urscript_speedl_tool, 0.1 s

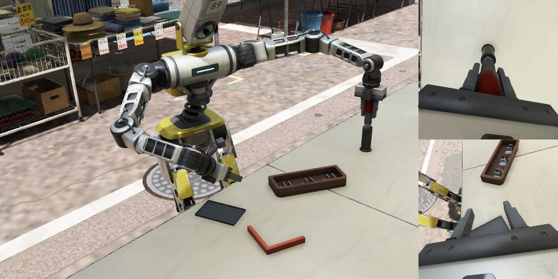R 23 782 1343, 58 61 55, 69 -1 -72, 60. L 593 768 1745, 1 100 1, 80 0 -60, 34. Base. Camera 930, -3 43 90, 100 6 0

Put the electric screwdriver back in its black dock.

speedl(in_tool([0.000, 0.000, 0.000, 0.00, 0.00, 0.00]), a=5) # right
rq_move(116) # right
speedl(in_tool([-0.002, 0.003, 0.016, 0.00, 0.00, 0.00]), a=5) # left
rq_move(198) # left
set_base([0.000, 0.000, 0.00])
